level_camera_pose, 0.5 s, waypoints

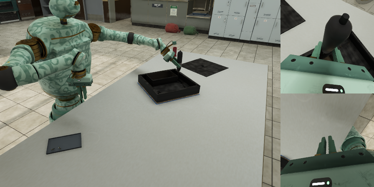R -297 519 868, 1 100 0, -100 1 0, 9. L 274 511 1290, 73 65 -23, -31 0 -95, 35. Base. Camera 1407, 0 50 87, 100 0 0
R426630467501600500400501500009 L569628572573565477469500405035 B500500500

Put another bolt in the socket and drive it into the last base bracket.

R426630467501600500400501500010 L569630572572565477469500405026
